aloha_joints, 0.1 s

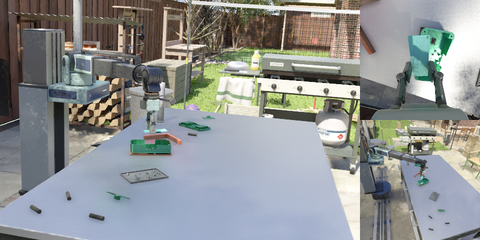R joints 44 92 197 202 0 -92 104, 667 -596 93, 1 -1 -100, 53 -85 1, 38. Torso joints 555. Base. Camera 1167 -2313 555, -21 95 -23, 97 23 5
[0.768, 1.612, 0.197, 0.202, 0.000, -1.612, 1.810, 0.39, 0.555, 0.000, 0.000, 0.000]

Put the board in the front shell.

[0.814, 1.605, 0.203, 0.207, -0.010, -1.605, 1.912, 0.29, 0.555, 0.000, 0.000, 0.000]
